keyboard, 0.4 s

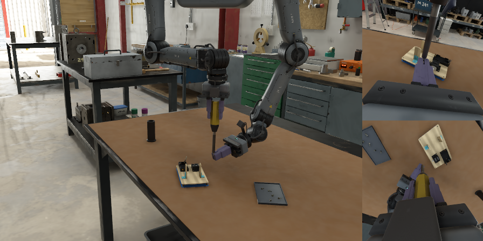R 128 349 1214, 0 100 1, -97 -1 24, 32. L 139 515 1222, -84 27 -47, -49 0 87, 2. Base. Camera 594, 0 29 96, 100 -1 0

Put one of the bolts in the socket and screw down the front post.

R> a1 f1 e19 x32 L> x1
